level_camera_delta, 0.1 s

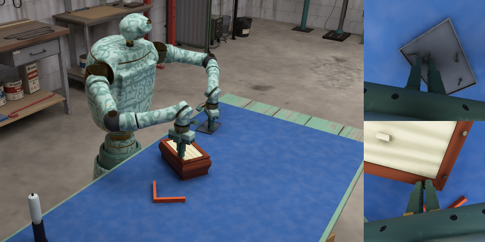R 17 966 1571, -1 100 -2, 84 0 -55, 6. L 182 1066 2026, 0 100 0, -30 0 95, 12. Base. Camera 1087, 1 45 89, 100 -2 0

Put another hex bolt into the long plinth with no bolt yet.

R500502500500500500499 L500500500 B500500500
